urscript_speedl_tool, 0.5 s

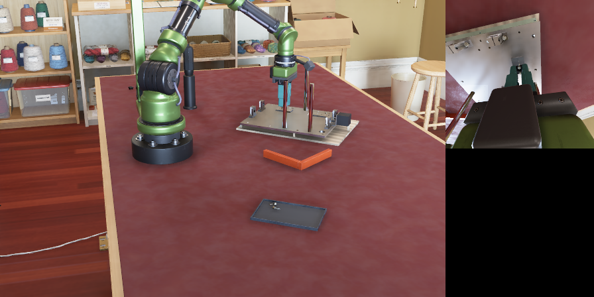R 192 566 1818, 0 100 0, 45 0 89, 12. Camera 617, 0 37 93, 100 1 0

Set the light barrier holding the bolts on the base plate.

speedl(in_tool([0.000, 0.000, 0.016, 0.00, 0.00, 0.00]), a=5)
rq_move(236)
